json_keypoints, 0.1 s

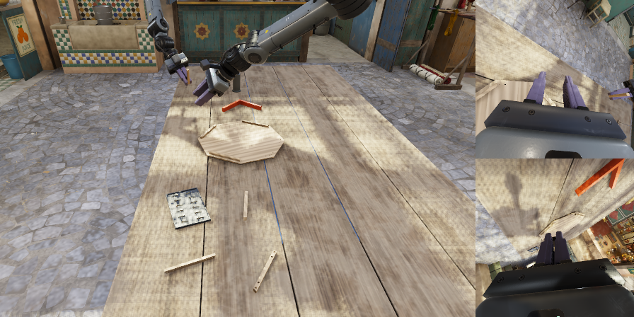R 172 -231 137, 13 77 -63, -87 38 30, 9. L 368 29 185, 30 -64 -71, -56 -72 41, 36. Base. Camera 1108 771 595, -67 -51 -54, -61 79 1
{"right": {"points": [157.0, -323.4, 212.5, 184.6, -236.5, 133.1, 159.7, -225.6, 141.6]}, "left": {"points": [332.8, 105.9, 269.9, 352.7, 8.9, 196.6, 384.1, 48.9, 173.4]}, "base": [0.0, 0.0, 0.000]}

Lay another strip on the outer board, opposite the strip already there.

{"right": {"points": [178.0, -286.3, 210.8, 210.0, -196.3, 137.5, 193.9, -186.8, 144.8]}, "left": {"points": [332.9, 106.1, 269.9, 352.8, 9.1, 196.6, 384.2, 49.1, 173.5]}, "base": [-0.1, 0.0, 0.000]}
